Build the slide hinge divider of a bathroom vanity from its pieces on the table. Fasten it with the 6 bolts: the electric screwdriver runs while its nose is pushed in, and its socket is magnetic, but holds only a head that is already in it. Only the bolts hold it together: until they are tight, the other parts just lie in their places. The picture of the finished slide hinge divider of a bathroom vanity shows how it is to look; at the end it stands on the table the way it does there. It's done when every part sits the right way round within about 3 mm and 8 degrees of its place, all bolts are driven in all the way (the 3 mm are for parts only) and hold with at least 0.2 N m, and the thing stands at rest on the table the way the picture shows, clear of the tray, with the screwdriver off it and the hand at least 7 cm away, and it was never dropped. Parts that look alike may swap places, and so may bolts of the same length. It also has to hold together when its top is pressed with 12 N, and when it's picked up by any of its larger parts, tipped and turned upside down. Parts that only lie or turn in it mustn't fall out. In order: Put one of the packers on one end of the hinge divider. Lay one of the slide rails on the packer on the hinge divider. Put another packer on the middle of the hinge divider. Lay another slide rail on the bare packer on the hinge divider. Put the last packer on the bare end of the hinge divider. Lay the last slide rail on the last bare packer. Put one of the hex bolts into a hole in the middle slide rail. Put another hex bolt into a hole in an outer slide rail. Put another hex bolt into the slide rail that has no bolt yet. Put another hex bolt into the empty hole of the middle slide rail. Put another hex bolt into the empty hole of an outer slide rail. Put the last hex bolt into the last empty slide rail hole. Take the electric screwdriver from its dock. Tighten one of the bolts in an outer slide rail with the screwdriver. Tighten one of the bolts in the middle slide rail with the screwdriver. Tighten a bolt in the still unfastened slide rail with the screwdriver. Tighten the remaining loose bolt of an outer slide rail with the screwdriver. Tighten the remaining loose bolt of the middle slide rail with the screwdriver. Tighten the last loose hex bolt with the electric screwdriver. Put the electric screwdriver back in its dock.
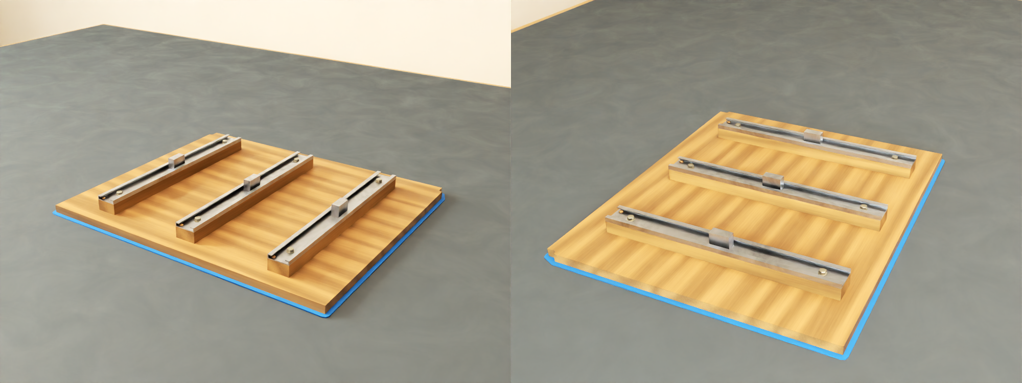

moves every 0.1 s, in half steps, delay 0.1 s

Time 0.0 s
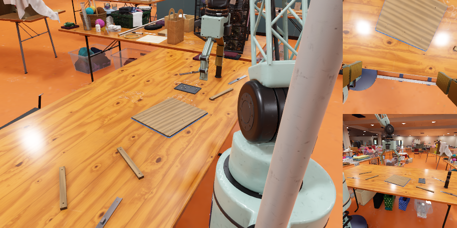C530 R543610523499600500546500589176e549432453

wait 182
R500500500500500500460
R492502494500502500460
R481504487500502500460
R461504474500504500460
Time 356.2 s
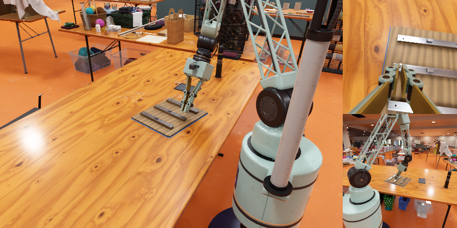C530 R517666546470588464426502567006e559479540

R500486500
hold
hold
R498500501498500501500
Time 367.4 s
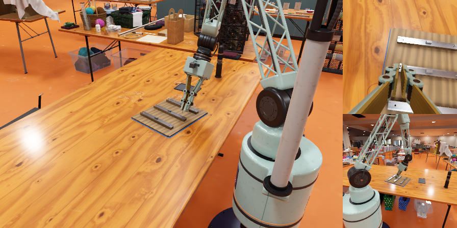C530 R517666547469588464426502567006e559480541

R501510498
R502510499
R500510500
R500510500
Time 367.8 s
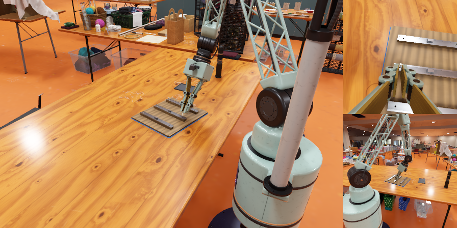C530 R517668546469588464426502567006e558481543

R502508499
R502508499
R500506500
R498506501
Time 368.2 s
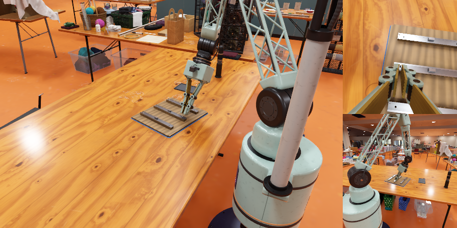C530 R517670546469588464426502567006e558483544

hold
R500504500
hold
R500504500
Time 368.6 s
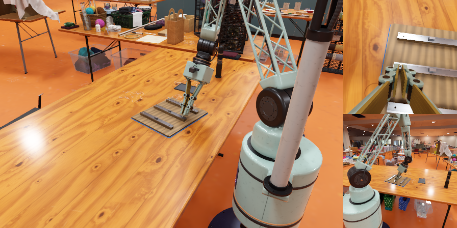C530 R517671546469588464426502567006e557483545

hold
R498504501
R500502500
R500504500
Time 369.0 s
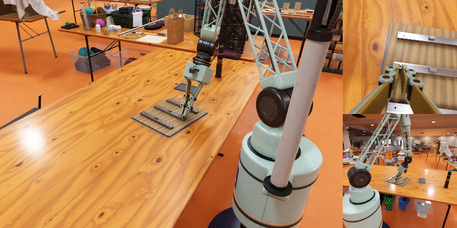C530 R517672546469588464426502567006e557484546

R500500500
hold
hold
hold
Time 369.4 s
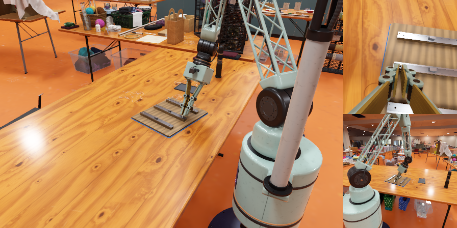C530 R517671546469588464426502567006e557484546

hold
hold
hold
hold
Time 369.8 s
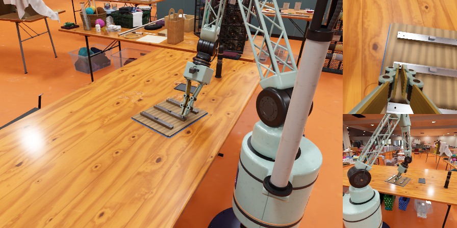C530 R517672546469588464426502567006e557483545

hold
hold
hold
hold
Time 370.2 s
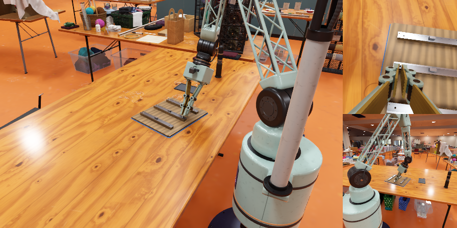C530 R517672546469588464426502567006e557484546

hold
hold
hold
hold
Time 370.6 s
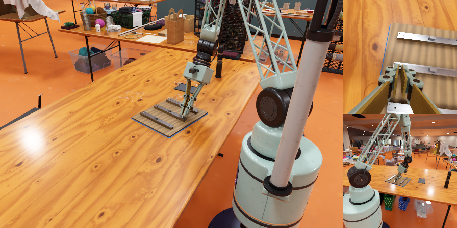C530 R517672546469588464426502567006e557484546

hold
hold
R500498500
hold
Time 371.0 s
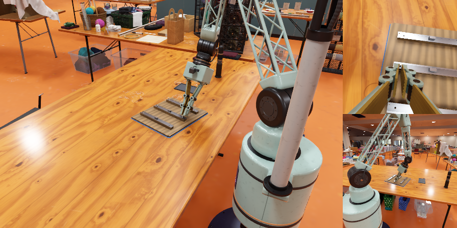C530 R517671546469588464426502567006e557483545

R500496500
hold
hold
R500500500
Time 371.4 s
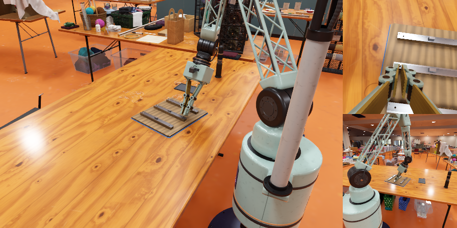C530 R517671546469588464426502567006e557483545

hold
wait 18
R499500498
R499502498
hold
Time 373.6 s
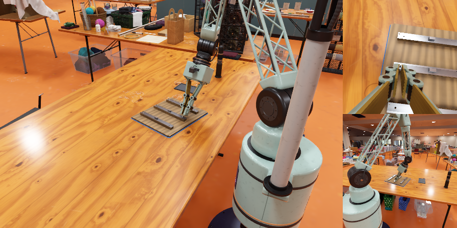C530 R517671546469588464426502567006e557483545

R500502500
R500502500
hold
R500502500
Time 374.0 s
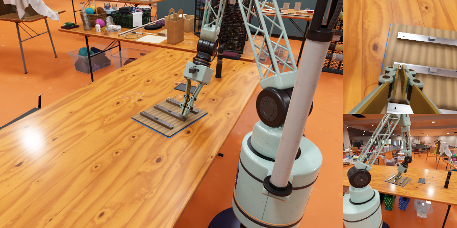C530 R517671546469588464426502567006e557483545

R500504500
R500500500
hold
hold
hold
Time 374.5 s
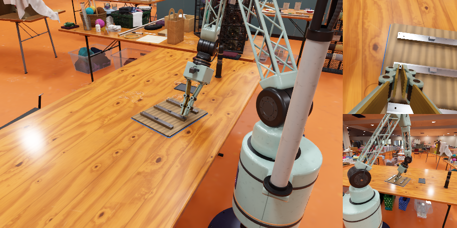C530 R517671546469588464426502567006e557483545

hold
hold
hold
hold
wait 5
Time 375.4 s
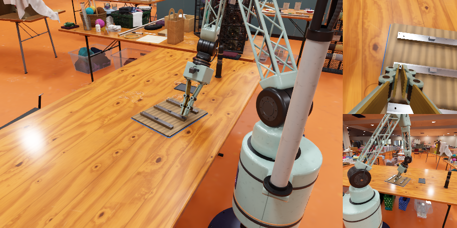C530 R517671546469588464426502567006e557483545

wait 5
R500498500
R498496501
R499494502
R501496502
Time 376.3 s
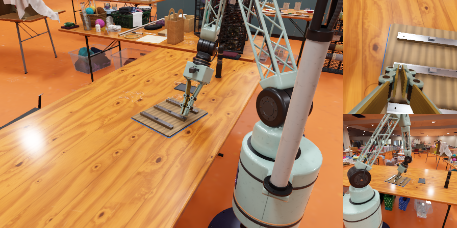C530 R517671546469588464426502567006e557483544

hold
hold
R500500500
hold
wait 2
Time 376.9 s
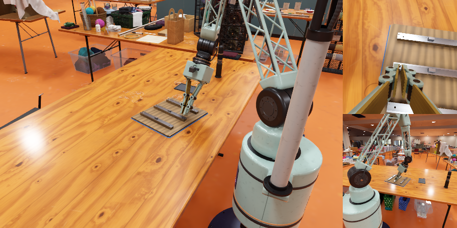C530 R517670546469588464426502567006e557483544

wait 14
R502502499
R502504499
R501504502
R501502502
R500502500
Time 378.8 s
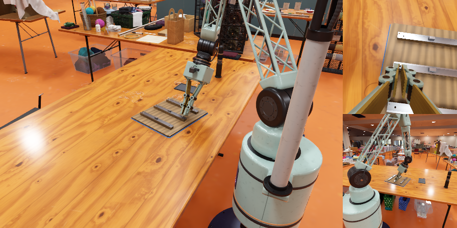C530 R517671547469588464426502567006e557483545

R500504500
R500504500
hold
R499502498
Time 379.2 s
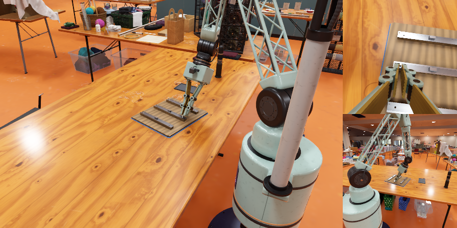C530 R517672547469588464426502567006e557484546

hold
R500502500
R502502499
R502504499
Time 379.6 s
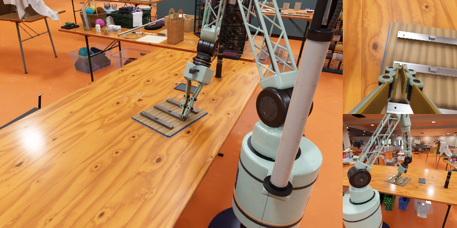C530 R517672546469588464426502567006e557484546

hold
R500502500
R500502500
hold
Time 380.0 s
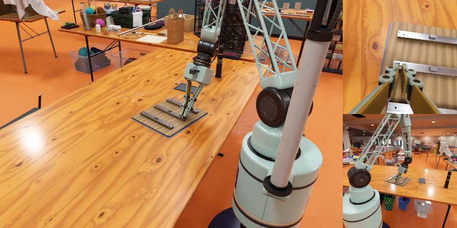C530 R517673547469588464426502567006e556484547

hold
hold
hold
hold
hold
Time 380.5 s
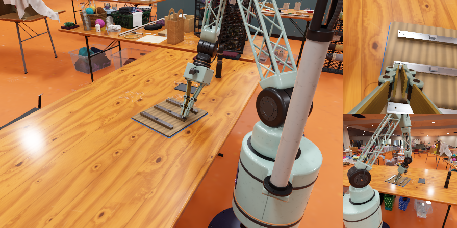C530 R517673546469588464426502567006e556484547

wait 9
R500500500498500501514
R500500500498500501507
R500502500500500500500
hold
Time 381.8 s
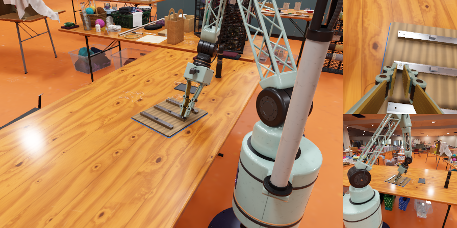C530 R518673546469588463426502567021e557485547

hold
hold
hold
hold
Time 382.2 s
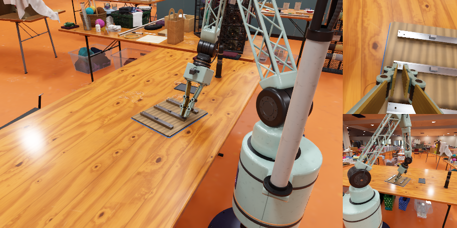C530 R517673546469588463426502567013e556485547

R500496500
R500492500
R502482501
R506466505
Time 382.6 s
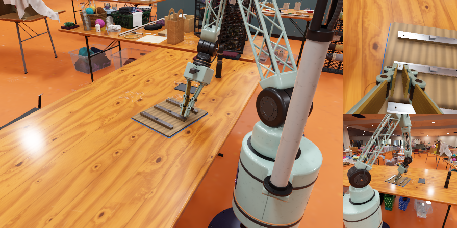C530 R518671547469588463426502567013e557483545

R506458506
R504466505
R501478502
hold
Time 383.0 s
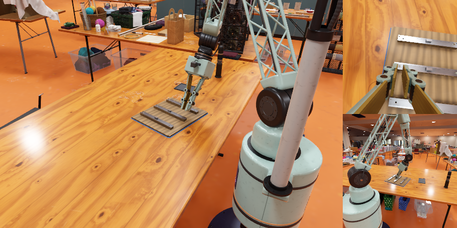C530 R519663548469588464426502567013e561478539

hold
R499500502
hold
R500500500
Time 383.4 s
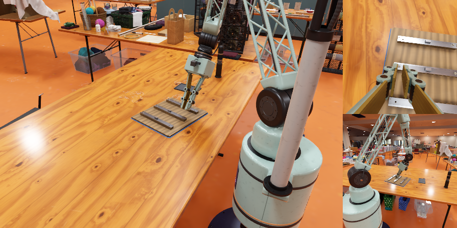C530 R518663548469588463426502567013e561478539

hold
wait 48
R501500502500498500523
R502496508501496498500
R505494515504492493500
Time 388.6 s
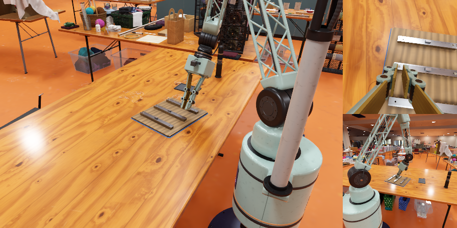C530 R519663548470588463425502566018e561478539

R512488532507484483500
R515486550511476476500
R518488559513474469500
R516492560518472463500
